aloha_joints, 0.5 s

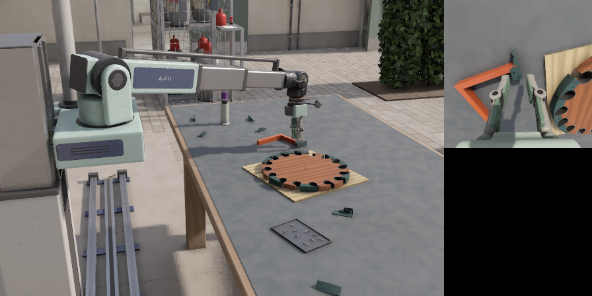R joints -28 80 189 189 -5 -80 22, 786 364 50, 4 -9 -100, 12 -99 9, 29. Torso joints 695. Base. Camera 83 -1375 728, 21 91 -37, 97 -22 -1
[-0.489, 1.392, 0.189, 0.189, -0.093, -1.401, 0.384, 0.30, 0.695, 0.000, 0.000, 0.000]

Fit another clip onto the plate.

[-0.464, 1.379, 0.187, 0.186, -0.003, -1.377, 0.101, 0.30, 0.695, 0.000, 0.000, 0.000]
